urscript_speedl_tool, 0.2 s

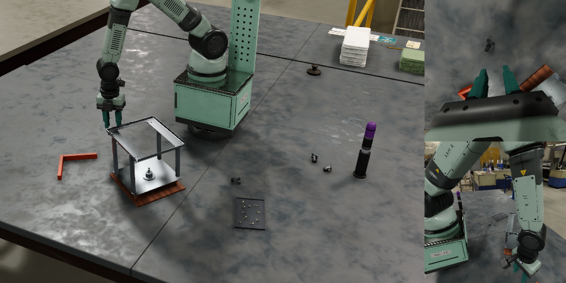R -333 920 1582, 2 100 0, 99 -2 -12, 34. Camera 1026, 2 53 85, 100 -4 0

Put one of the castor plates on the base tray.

speedl(in_tool([0.039, -0.037, 0.064, 0.03, -0.03, 0.17]), a=5)
rq_move(162)
